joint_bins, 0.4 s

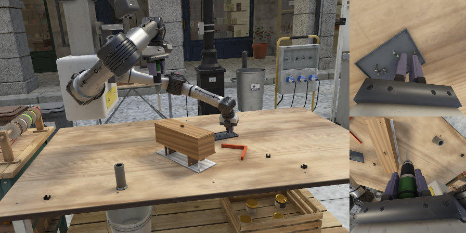R joints 124 51 -87 128 126 -99 125, 333 -193 449, 1 0 -100, -70 -72 -1, 33. L joints 72 14 -91 49 59 -81 108, 688 195 38, 15 35 -93, 92 -39 0, 10. Torso joints 305. Base. Camera 434 -1362 629, -3 95 -30, 100 2 -6

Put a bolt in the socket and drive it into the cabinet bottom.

128 128 128 128 128 128 128 1 127 127 128 126 128 128 131 27 128 128 128 128
